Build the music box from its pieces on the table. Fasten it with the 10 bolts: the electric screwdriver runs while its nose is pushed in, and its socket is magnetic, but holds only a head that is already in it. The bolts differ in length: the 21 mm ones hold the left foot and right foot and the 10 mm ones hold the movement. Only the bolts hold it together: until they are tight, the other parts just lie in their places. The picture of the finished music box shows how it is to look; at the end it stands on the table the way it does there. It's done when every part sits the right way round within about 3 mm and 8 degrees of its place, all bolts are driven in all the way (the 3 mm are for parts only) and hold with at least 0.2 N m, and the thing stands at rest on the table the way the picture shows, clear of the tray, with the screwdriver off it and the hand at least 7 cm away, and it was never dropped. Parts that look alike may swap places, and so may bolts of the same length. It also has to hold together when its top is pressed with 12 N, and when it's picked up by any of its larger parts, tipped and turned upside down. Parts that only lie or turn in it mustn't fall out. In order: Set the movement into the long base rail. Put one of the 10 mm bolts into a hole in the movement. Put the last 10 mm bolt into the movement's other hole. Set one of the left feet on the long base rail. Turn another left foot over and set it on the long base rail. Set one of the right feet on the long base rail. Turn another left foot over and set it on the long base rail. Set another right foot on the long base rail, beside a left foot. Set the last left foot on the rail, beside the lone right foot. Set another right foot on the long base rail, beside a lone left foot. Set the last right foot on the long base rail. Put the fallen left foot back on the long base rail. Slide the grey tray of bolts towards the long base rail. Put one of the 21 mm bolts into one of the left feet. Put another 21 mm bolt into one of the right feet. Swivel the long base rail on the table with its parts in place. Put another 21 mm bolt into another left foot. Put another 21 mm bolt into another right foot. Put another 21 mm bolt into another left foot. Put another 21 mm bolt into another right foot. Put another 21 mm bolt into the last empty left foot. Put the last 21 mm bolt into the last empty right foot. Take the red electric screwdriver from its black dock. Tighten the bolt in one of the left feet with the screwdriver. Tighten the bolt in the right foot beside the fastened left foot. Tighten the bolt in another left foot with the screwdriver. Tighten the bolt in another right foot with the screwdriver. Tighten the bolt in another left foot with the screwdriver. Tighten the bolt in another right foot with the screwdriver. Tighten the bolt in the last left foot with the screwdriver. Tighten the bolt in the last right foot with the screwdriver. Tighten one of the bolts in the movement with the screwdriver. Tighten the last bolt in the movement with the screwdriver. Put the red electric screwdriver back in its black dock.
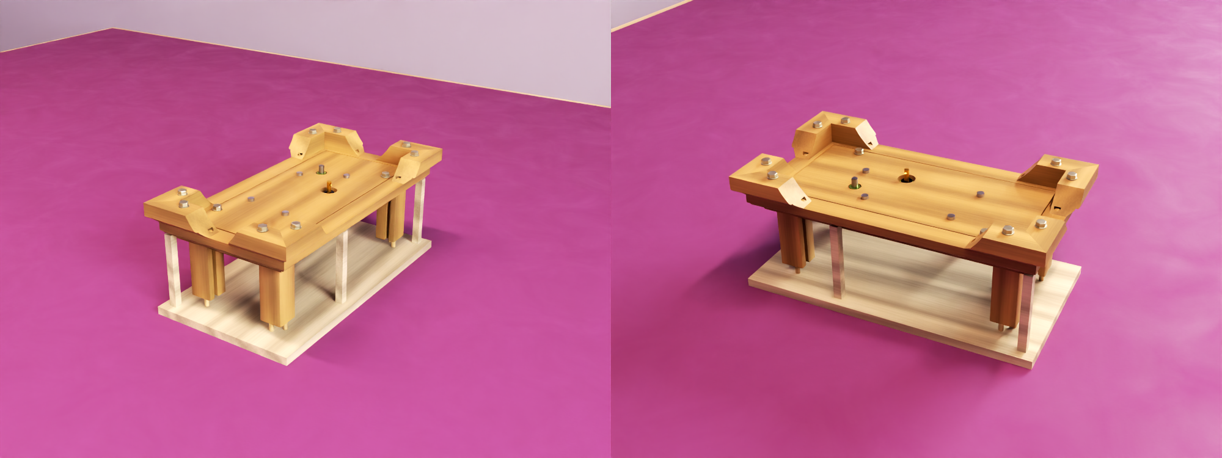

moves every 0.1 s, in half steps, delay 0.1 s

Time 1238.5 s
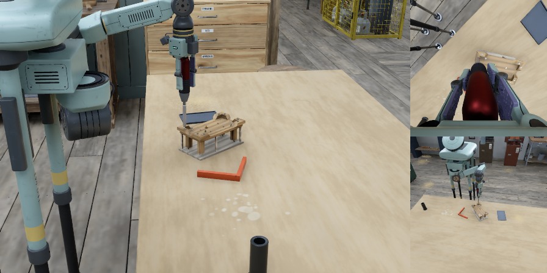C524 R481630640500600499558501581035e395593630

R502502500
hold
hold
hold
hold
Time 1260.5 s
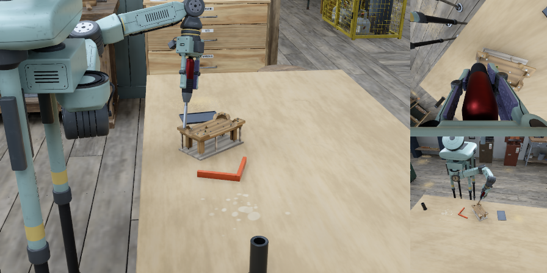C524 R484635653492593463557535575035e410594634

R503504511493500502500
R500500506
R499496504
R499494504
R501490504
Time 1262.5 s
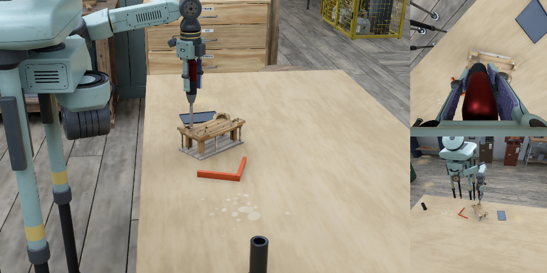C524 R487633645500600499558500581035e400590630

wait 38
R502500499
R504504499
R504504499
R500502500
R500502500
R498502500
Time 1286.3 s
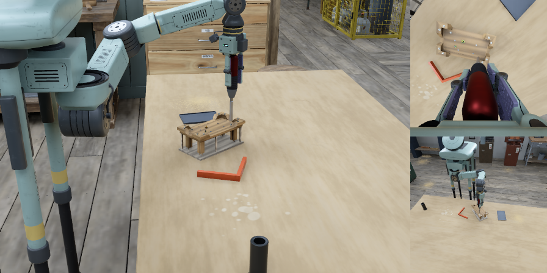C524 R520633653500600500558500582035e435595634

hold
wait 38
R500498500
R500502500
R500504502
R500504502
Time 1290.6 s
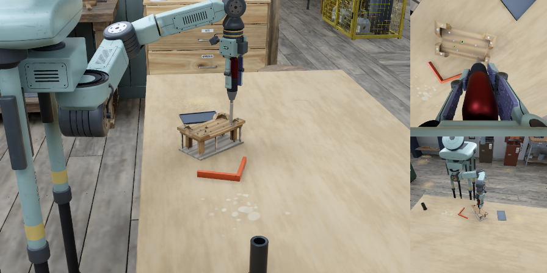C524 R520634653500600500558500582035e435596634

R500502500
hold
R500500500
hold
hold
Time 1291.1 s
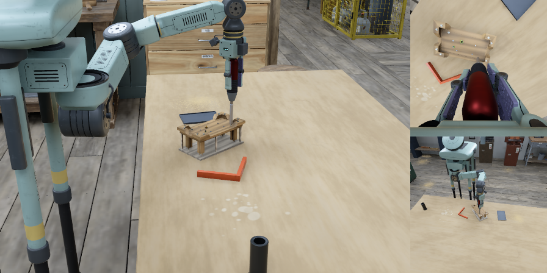C524 R520635653500600500558500582035e435596635

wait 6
R500504500
R500506500
hold
R502506500
hold
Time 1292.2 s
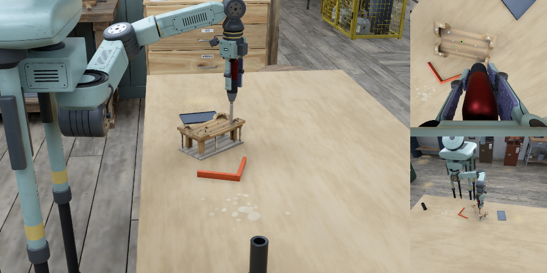C524 R520635653500600500558500582035e435596635

R500506500
R500506500
R500504500
hold
hold
R500506500
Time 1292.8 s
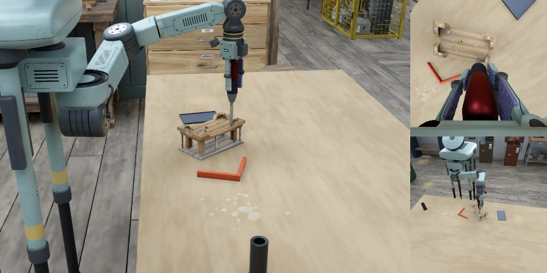C524 R521636653500600500558500582035e435596635

hold
hold
hold
R500506500
hold
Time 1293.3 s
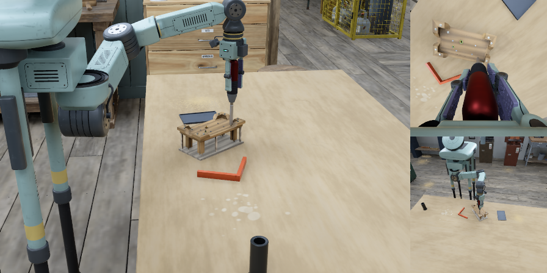C524 R520636653500600500558500582035e435596635

hold
hold
hold
hold
Re494474490
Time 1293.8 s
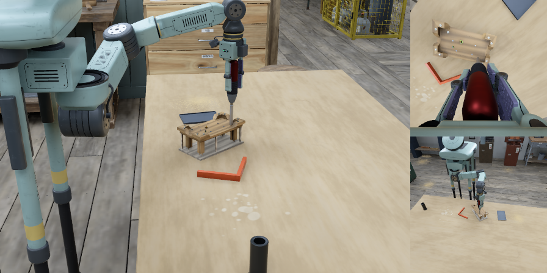C524 R520636653500600500558500582035e435597635

hold
hold
hold
R500506500
R500512500
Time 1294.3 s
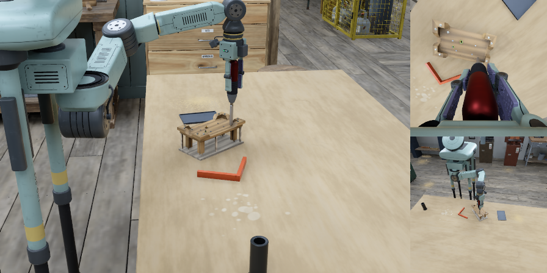C524 R521636653500600500558500582035e434593633

R500516500
R502518500
R502518500
R502520500
hold
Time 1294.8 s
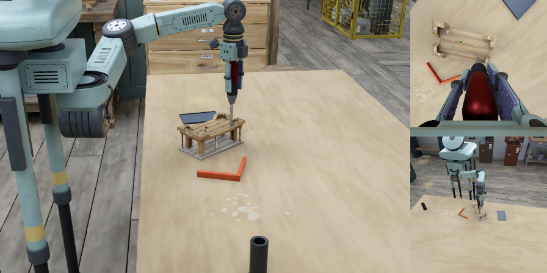C524 R521637653500600500558500582035e434593634

hold
hold
hold
R500520500
hold
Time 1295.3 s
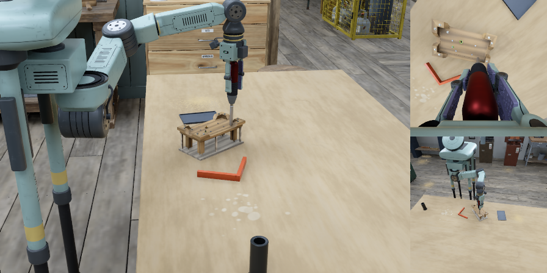C524 R520637653500600500558500582035e434593634

R501520502
R501522502
hold
hold
hold
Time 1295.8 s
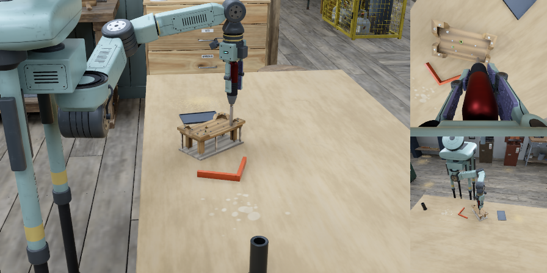C524 R520637653500600500558500582035e434594634

hold
R500522500
hold
R500522502
hold
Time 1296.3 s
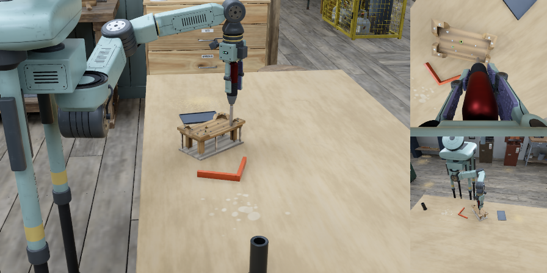C524 R520637653500600501557499582035e434594634

hold
hold
R501524502
hold
hold
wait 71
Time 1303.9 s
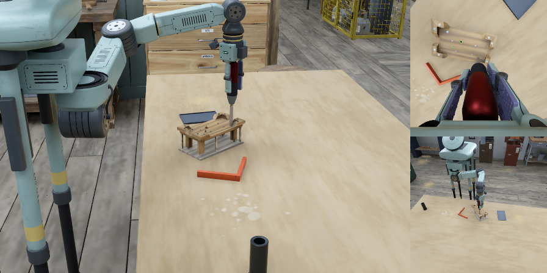C524 R520637653500600500558500582035e434594634

hold
hold
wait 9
R502522500
R502516500
R500510500
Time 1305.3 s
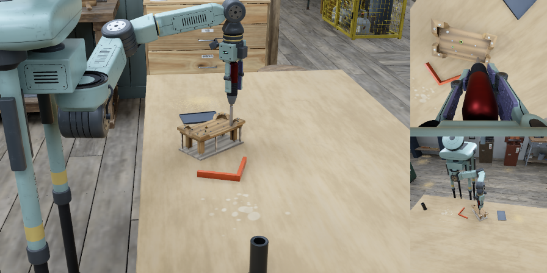C524 R520637653500600500558500582035e434594634

R498500501499502498500
R494494500499502496500
R484496498502500490500
R477502494504500483500
R472502495505500479500
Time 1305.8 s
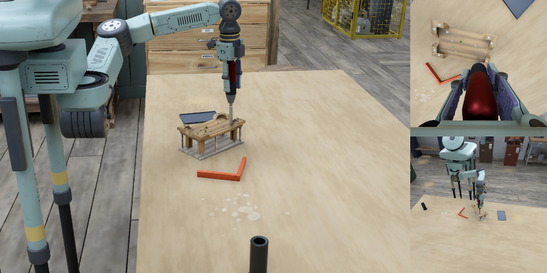C524 R518636652508600502558494581035e426594634

R472502495503500480500
R474504496503500480500
R473504493505500481500
R473506493505500481500
R475506494505500481500
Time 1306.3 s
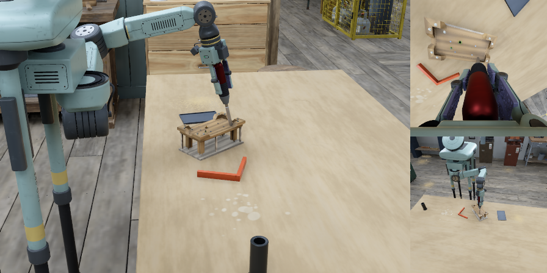C524 R511638651527596506555479581035e407598635

R475506494503500480500
R477506494504500483500
R484502496503500488500
R492498498501500494500
R496494499
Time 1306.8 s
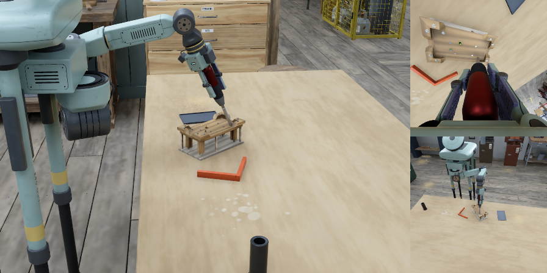C524 R506639650540591509552469580035e394604633

R496494499
R496494499
R496492499
R494486499
R493484496
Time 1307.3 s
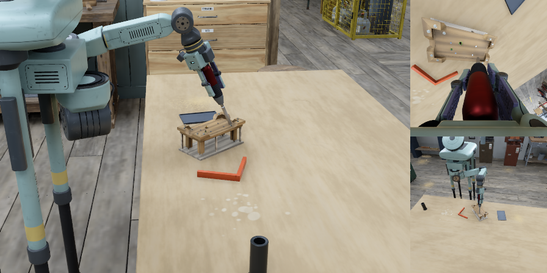C524 R505637649540591510552469580035e394603633

hold
R498494500
hold
hold
R500498498
hold
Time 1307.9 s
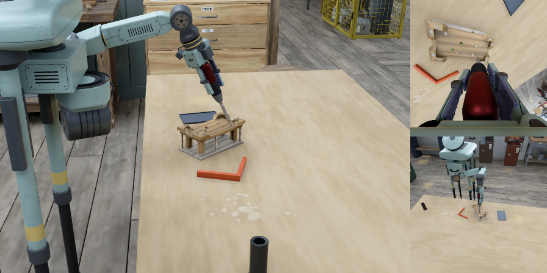C524 R504636649540591509552469580035e393603632

hold
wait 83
R500496500
R500486502
R499476496500502500500
R503466470500510502500
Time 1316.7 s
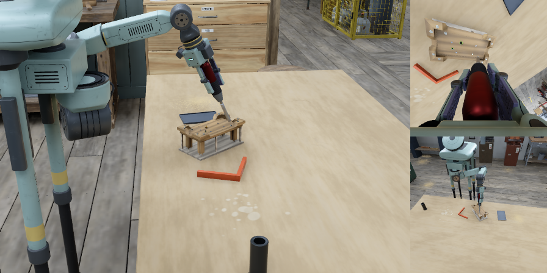C524 R504634649540591509552469580035e394602632

R506466442501518504500
R508478418500524506500
R507490407500528506500
R508494403500530506500
R509492397500530506500
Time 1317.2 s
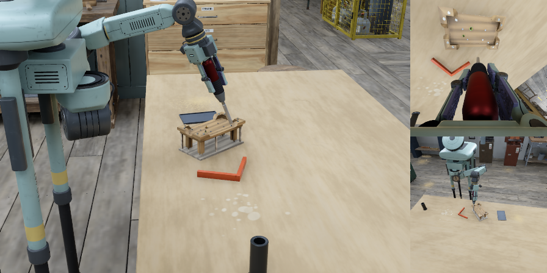C524 R506629629536593502569472566035e397597632

R512492396498530508500e537490507
R513492398498530508500
R512492396500530508500
R511490400500530506500
R509494397501530504500
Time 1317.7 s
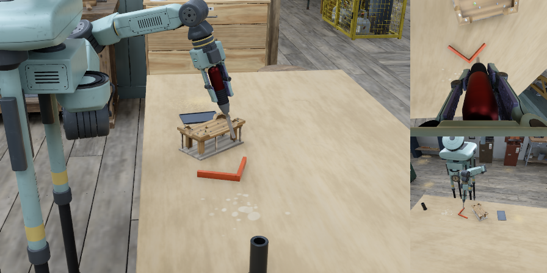C524 R509627601529595493586477545035e409593633

R509498399501530504500
R511496398502530507500e568482501
R513492398502530507500
R511490400502530507500
R507490401503530505500e580482487
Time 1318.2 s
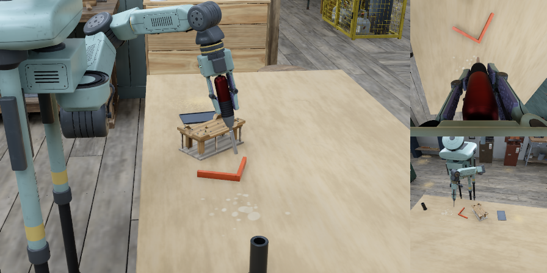C524 R512627575521597489596481519035e427587632

R504492404503530505500e593506492
R505498406503528505500
R507498401503530505500e593490474
R507496399503530505500e603500468
R508494403503530505500e608510463
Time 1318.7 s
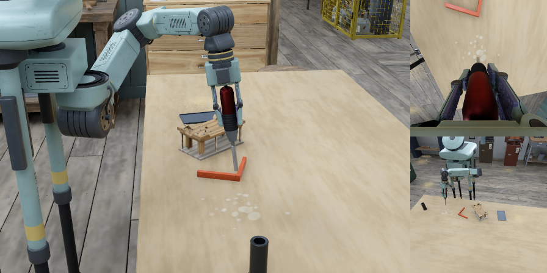C524 R513626549513598488599486492035e451586626

R510494403505530503500
R512496402505530503500
R511494400503528503500e597502436
R509494399503528503500e603516429
R507492399506530501500
